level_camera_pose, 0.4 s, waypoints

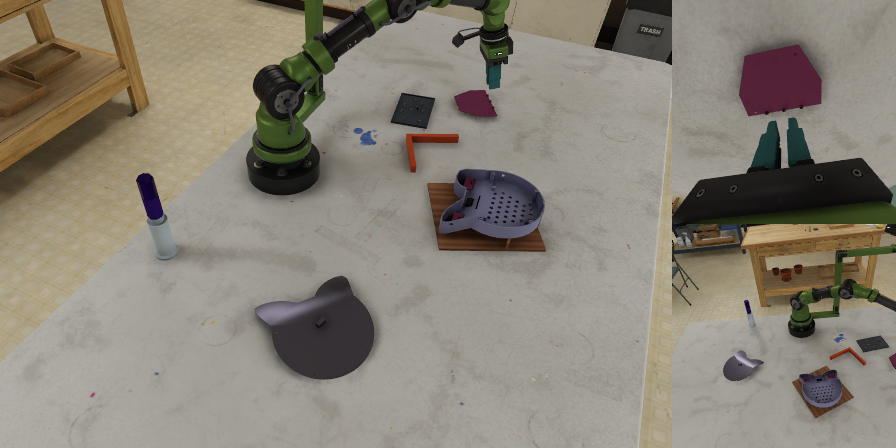R 431 737 1293, 21 98 1, -6 0 100, 15. Camera 811, 1 70 71, 100 -1 0
R608684573521598501494500600015

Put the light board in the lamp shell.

R609697574
